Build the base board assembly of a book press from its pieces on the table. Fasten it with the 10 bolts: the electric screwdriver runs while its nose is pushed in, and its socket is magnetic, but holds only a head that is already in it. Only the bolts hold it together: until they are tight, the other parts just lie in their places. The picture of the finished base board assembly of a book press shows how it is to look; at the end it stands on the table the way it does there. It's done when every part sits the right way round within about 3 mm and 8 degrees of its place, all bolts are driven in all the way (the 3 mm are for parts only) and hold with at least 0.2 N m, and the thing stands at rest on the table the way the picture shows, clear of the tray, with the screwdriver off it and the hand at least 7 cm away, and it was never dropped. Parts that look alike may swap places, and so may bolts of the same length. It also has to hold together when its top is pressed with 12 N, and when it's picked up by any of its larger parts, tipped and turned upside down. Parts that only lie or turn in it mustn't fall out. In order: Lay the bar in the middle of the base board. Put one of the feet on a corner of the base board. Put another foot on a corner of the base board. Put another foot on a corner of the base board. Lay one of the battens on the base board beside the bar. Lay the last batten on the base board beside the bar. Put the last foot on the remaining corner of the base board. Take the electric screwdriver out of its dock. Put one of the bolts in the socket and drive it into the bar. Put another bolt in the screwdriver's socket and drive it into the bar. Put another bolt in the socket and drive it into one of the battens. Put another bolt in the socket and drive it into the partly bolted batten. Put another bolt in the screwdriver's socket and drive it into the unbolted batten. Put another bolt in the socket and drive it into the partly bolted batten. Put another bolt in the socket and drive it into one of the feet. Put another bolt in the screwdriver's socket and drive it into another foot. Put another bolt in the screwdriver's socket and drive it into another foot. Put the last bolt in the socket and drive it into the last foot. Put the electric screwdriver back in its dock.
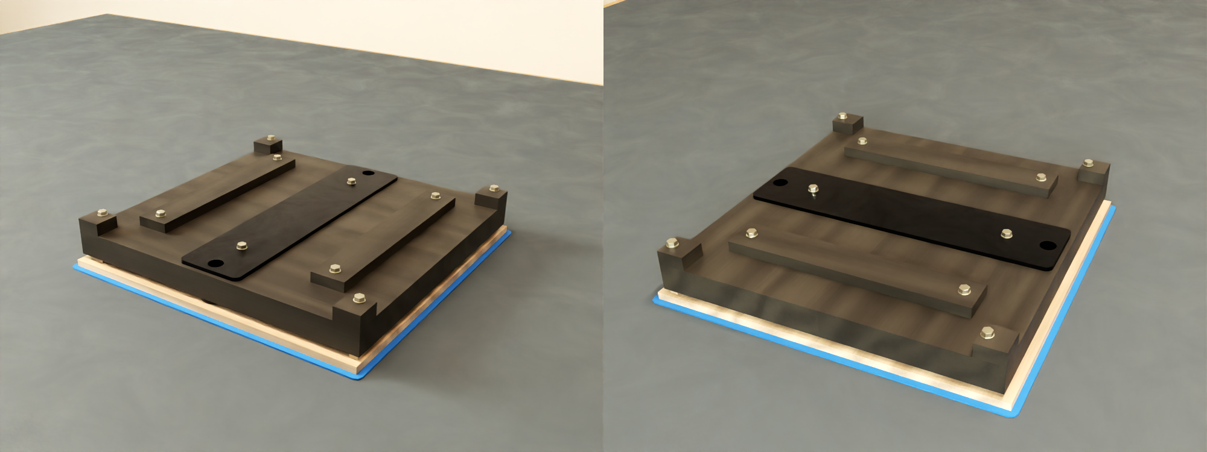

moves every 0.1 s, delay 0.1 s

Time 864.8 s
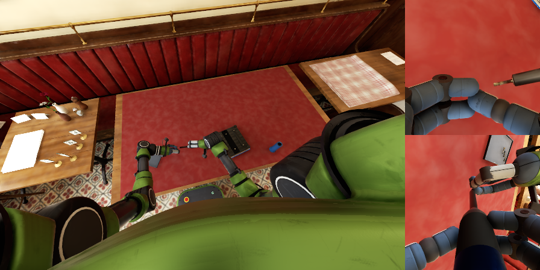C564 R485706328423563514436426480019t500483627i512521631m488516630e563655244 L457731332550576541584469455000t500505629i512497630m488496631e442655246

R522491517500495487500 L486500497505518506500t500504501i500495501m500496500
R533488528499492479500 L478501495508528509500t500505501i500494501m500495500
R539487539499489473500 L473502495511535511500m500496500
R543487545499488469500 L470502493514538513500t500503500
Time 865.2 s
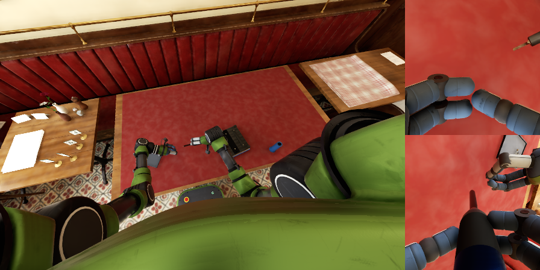C564 R494704336434575508426438475019t500483627i512521631m488516630e558656251 L451731331553577534572479434000t500509630i512492631m488492631e438653252

R546488548499487467500 L469502493515539514500
R547488549499487466500 L469501492516540516500
R547489548500487466500 L469501492516540517500
R546490548500487466500 L469501491515540518500
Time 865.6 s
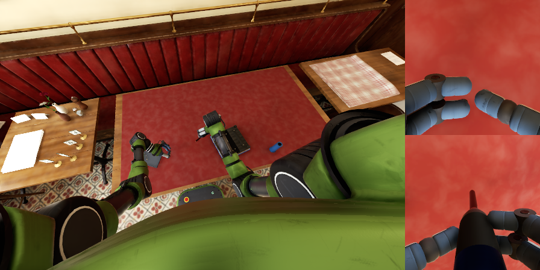C564 R508701350463593501413466464019t500483627i512521631m488516630e551656266 L442732328553581526541502409003t500511630i512491631m488491630e436651257

R543494545500488467500 L469501491512541518500
R535500536500490472500 L468501492508542518500
R524505526500492479500 L468501493504543518500
R514506514 L468501494501543517500
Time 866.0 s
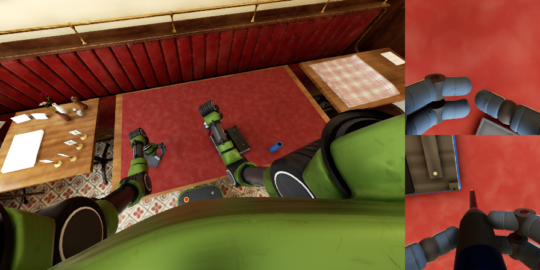C564 R519701362490599498412490454019t500483627i512521631m488516630e546654276 L433733326547587515503516401003t500511630i512491631m488491630e436650259

L467501493501543516500
L467501493502544515500
L467502492504544515500
L467502492506544515500
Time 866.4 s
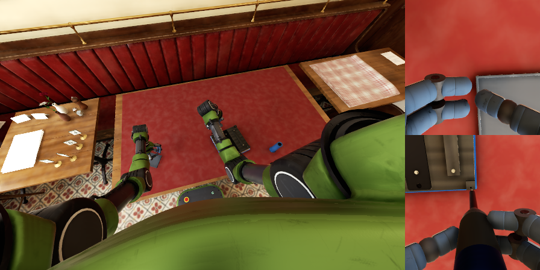C564 R522702364498600498413497451019t500483627i512521631m488516630e545653278 L423734323535593498456514411003t500511630i512491631m488491630e437649263

L468502491508544514500
L468501491509543514500
L469501491510543514500
L469501491511543514500
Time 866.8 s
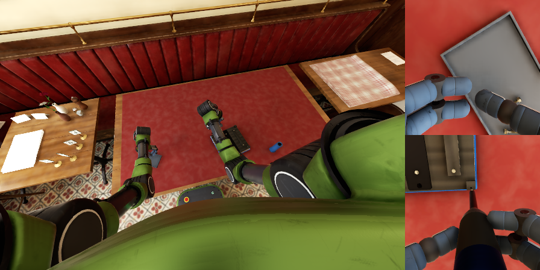C564 R522703364498600498413497451019t500483627i512521631m488516630e544653279 L412735321519598493420511441003t500511630i512491631m488491630e440651257

L471502491510541513500
L475501492509535511500
L481501493507527509500
hold
